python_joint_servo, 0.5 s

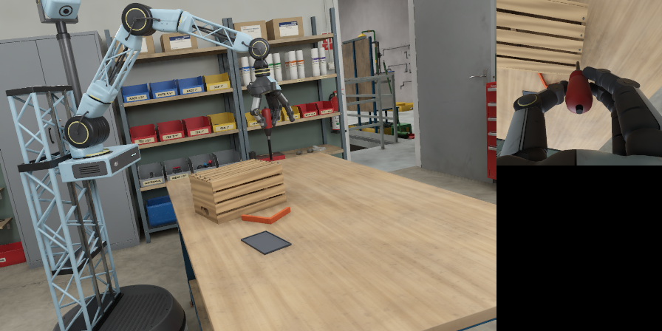R joints 7 34 8 82 -4 63 -38, 810 -18 1089, 1 2 -100, 77 64 2, 26, tips 0 -27 175, 30 14 178, 0 22 178, -30 95 176. Torso joints 506. Base. Camera 860 -1593 1250, -10 97 -20, 99 7 -13
arm.servo_j([0.129, 0.602, 0.146, 1.437, -0.066, 1.102, -0.668])
arm.gripper.move(0.026)
arm.move_thumb(0.000, -0.027, 0.175)
arm.move_index(0.030, 0.014, 0.178)
arm.move_middle(0.000, 0.022, 0.178)
arm.move_ring(-0.030, 0.095, 0.176)
torso.move(0.506)
base.move(0.000, 0.000, 0.000)

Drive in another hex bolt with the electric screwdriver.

arm.servo_j([0.126, 0.601, 0.143, 1.442, -0.071, 1.092, -0.665])
arm.gripper.move(0.011)
arm.move_thumb(0.000, -0.006, 0.167)
arm.move_index(0.030, -0.004, 0.170)
arm.move_middle(0.000, 0.004, 0.171)
arm.move_ring(-0.030, 0.096, 0.176)
